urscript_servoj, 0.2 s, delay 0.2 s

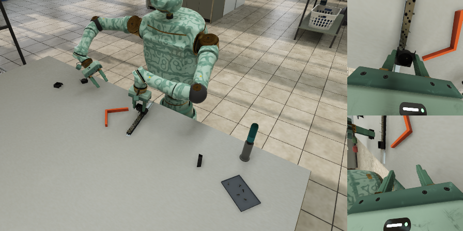R joints 42 84 -51 114 143 -67 -5, 389 -290 109, 1 72 -70, 53 -60 -60, 58. L joints 80 23 -84 111 105 -105 -48, 418 24 80, 0 -14 -99, 23 -96 14, 45. Torso joints 257. Base. Camera 1176 735 866, -65 -42 -63, -56 83 3
servoj([0.7301, 1.4720, -0.8823, 1.9903, 2.4883, -1.1705, -0.0813]) # right
rq_move(121) # right
servoj([1.3970, 0.4093, -1.4585, 1.9407, 1.8327, -1.8322, -0.8344]) # left
rq_move(151) # left
set_torso([0.257])
set_base([0.000, 0.000, 0.0000])

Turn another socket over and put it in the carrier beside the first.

servoj([0.7149, 1.6309, -0.8957, 1.9647, 2.3231, -1.2628, 0.3570]) # right
servoj([1.4113, 0.3253, -1.5610, 1.8586, 1.8331, -1.8947, -0.7433]) # left
rq_move(174) # left
